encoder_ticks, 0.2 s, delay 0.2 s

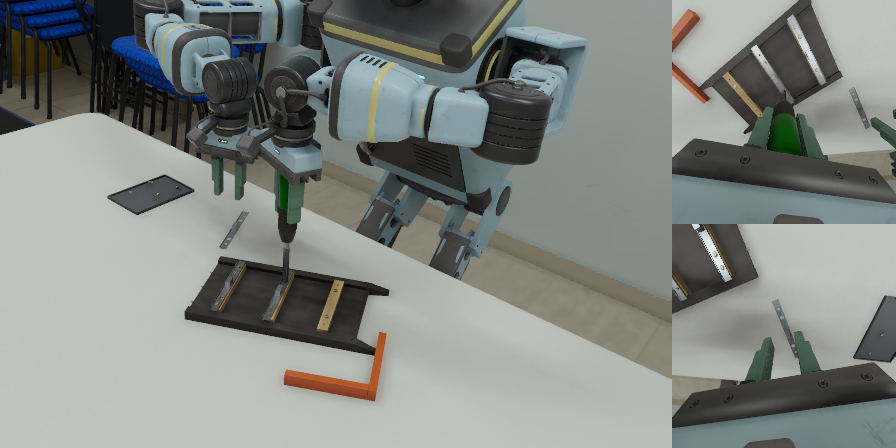R joints 122 35 -94 113 -90 87 -123, 455 -124 862, -1 0 -100, 36 -93 0, 30. L joints 128 23 -92 96 97 -90 54, 509 68 920, 0 0 -100, -33 -94 0, 31. Torso joints 354. Base. Camera 1243 707 1461, -70 -51 -50, -63 77 8
3436,2442,979,3334,1020,3035,654,30,3507,2306,997,3137,3150,1028,2659,31,354,0,0,2048

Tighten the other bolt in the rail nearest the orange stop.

3436,2442,979,3334,1020,3035,654,30,3507,2305,996,3136,3149,1026,2659,0,354,0,0,2048
